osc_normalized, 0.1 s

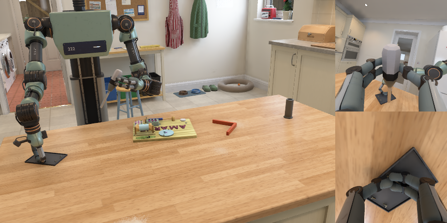R 597 -265 2, -6 6 -100, -96 -29 4, 0, tips 0 -6 128, 12 4 129, -12 4 130. L 499 96 300, 35 -87 35, -93 -30 18, 27, tips 0 22 144, 12 -22 146, -12 -22 146. Base. Camera 1845 -94 617, -89 29 -34, 32 95 -4

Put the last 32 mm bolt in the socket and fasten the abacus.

[-0.001, -0.001, 0.007, 0.000, 0.000, 0.000, 1.00, 0.000, 0.000, 0.000, 0.000, 0.000, 0.000, 0.000, 0.000, 0.000, 0.000, 0.000, 0.000, 0.000, 0.000, 0.000, 0.80, 0.000, 0.000, 0.000, 0.000, 0.000, 0.000, 0.000, 0.000, 0.000, 0.000, 0.000, 0.000]
